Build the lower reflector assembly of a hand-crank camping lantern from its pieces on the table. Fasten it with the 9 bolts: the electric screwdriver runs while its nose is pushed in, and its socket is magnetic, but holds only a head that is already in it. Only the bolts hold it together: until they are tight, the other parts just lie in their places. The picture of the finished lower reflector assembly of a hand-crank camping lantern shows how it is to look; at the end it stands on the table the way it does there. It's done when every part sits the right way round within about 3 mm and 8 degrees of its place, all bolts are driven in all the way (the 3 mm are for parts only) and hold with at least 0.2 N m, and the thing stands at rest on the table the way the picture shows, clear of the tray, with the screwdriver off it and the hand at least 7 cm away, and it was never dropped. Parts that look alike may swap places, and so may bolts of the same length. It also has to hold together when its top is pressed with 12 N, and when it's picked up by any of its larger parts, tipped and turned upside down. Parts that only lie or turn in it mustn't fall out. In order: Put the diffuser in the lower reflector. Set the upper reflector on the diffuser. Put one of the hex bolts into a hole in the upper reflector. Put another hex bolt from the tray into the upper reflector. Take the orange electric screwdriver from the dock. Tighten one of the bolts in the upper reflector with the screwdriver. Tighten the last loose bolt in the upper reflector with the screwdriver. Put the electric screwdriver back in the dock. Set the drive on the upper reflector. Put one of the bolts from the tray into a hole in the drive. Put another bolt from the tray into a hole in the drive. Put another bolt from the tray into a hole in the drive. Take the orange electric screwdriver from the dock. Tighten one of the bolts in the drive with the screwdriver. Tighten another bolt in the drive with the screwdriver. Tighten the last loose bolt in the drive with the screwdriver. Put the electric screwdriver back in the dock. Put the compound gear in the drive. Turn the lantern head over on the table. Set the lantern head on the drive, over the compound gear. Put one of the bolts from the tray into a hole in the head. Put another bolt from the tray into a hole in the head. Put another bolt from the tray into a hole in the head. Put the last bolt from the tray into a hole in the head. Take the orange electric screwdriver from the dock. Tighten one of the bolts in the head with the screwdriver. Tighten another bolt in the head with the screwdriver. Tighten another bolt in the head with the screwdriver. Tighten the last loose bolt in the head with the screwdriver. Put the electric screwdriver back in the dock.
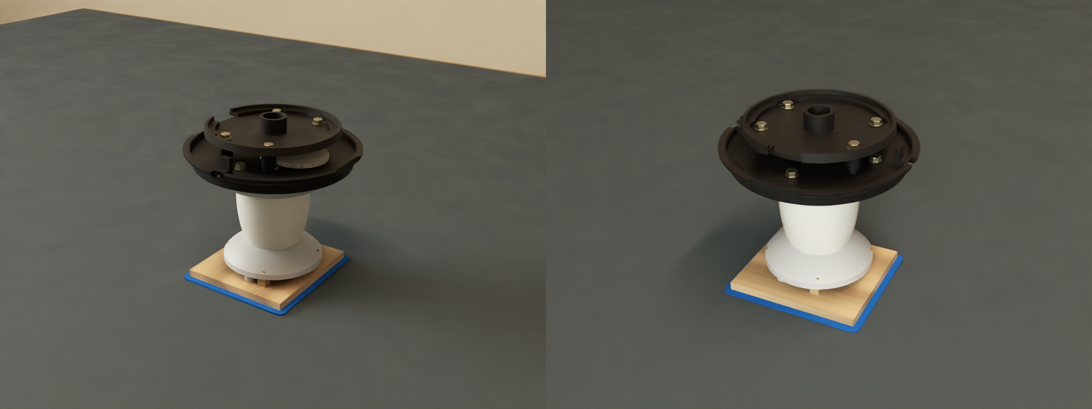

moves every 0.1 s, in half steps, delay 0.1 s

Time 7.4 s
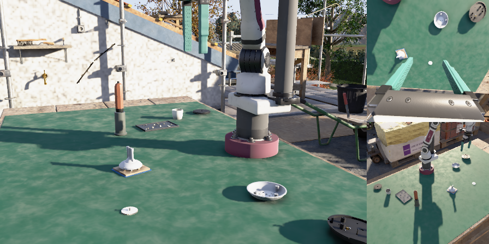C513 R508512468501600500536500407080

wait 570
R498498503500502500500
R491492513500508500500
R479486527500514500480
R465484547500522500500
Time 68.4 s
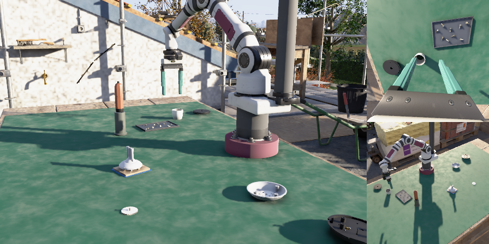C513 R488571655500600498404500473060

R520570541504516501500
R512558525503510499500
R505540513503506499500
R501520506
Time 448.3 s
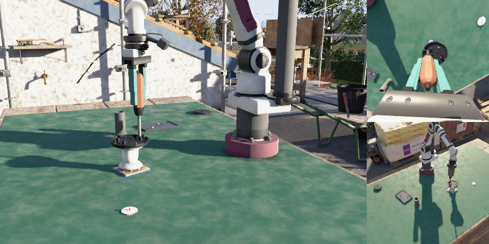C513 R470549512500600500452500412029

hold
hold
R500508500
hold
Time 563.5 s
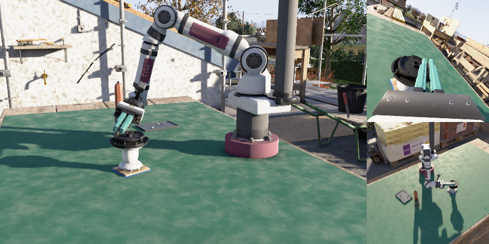C513 R456566505492515401406466503006

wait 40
R499500502501500498500
R499500502504498498500
R499502502
R500504500
R502506501
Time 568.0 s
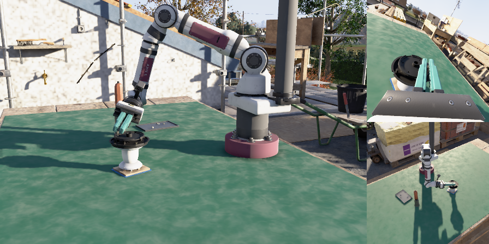C513 R456566505493517402406467501006

R502506501
R500504500
hold
hold
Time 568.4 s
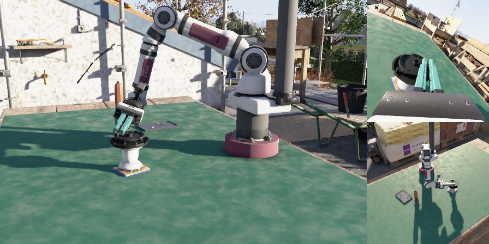C513 R456567505493517402405467501006

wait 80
R500500500500500500514
R500500500500500500504
hold
hold
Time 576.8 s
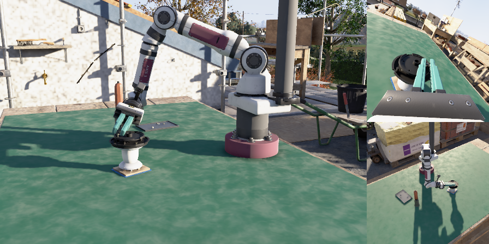C513 R456567505493517402406467502019

hold
hold
hold
R500498500
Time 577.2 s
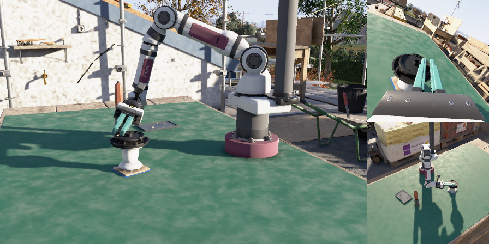C513 R456567505493517402406467502009

R501494503
R503482507502498501500
R502472511503498502500
R503464524513496506500
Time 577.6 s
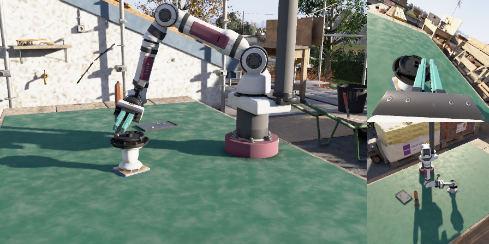C513 R457564506493518402406466500009

R505460542525494510505
R508466569539492510500
R510480592549492510500
R512496606552494509497
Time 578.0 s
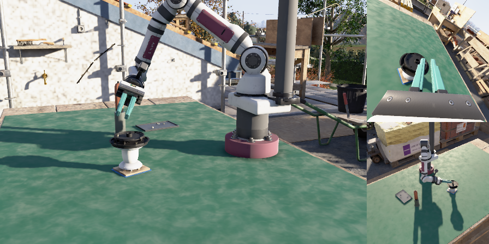C513 R458557520495542409409462487014

R511508614556498507500
R509514618555500504500
R508518619554502503507
R509522621554504503500
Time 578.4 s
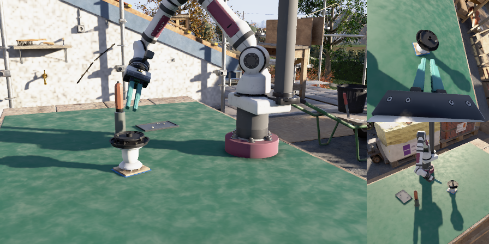C513 R461559544493573432410466473011

R512524620553506500500
R510526619550506498500
R510528619548506497500
R510530619547508498500
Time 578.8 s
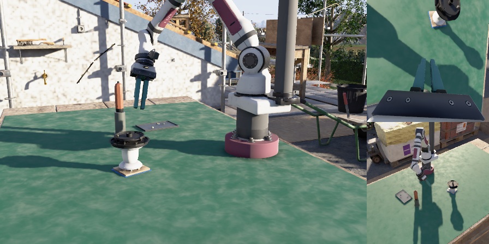C513 R464565569491592461408477467011

R512534617544508499500
R513538616541506497500
R512542613538504497500
R511548607536504498500
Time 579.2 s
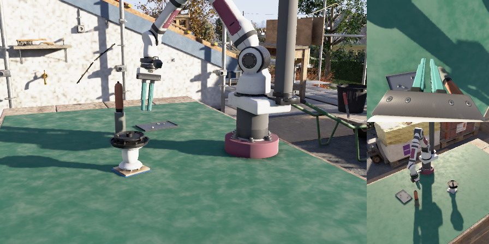C513 R466573593492599488407488466011

R510554602534504497500
R509562586528502495500
R507566568522500496500
R504558547516498499500
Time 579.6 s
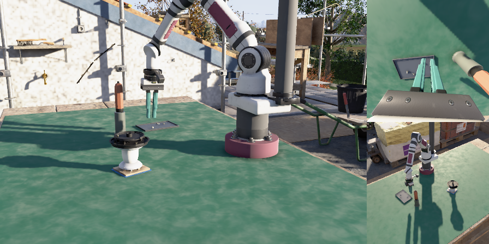C513 R468585611495600507406497466011

R503546527509498497500
R503530514
R501516506
hold
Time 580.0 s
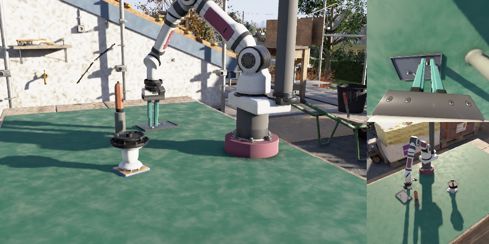C513 R469592615496599510406500465011

hold
hold
hold
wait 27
R502502501500496500500
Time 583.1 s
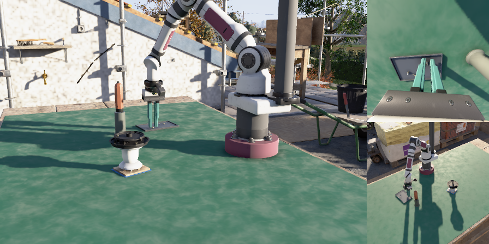C513 R469592615496599511406500465011

R502504501500494500500
R502506501502494501500
R502508501502494501500
R500508500
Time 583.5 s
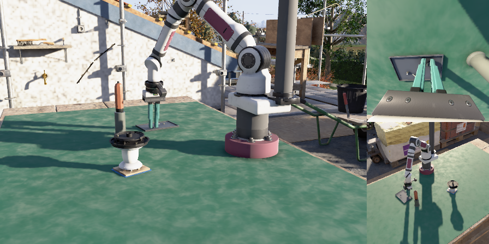C513 R469594615495599511408500461011

R500506500
R500504500
hold
R500502500500500500489
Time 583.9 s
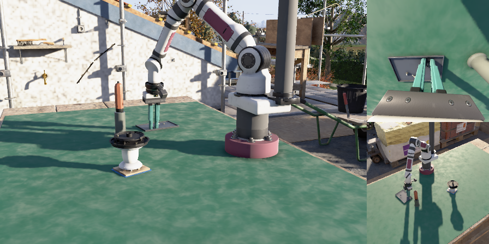C513 R470594615495599511408500461011

hold
hold
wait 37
R500498500
R498490499
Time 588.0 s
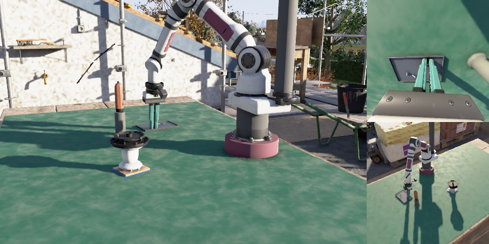C513 R470594615495599511408500461006

R498474492499502502500
R499458480496504502500
R498442460489506502500
R496434442484506501500
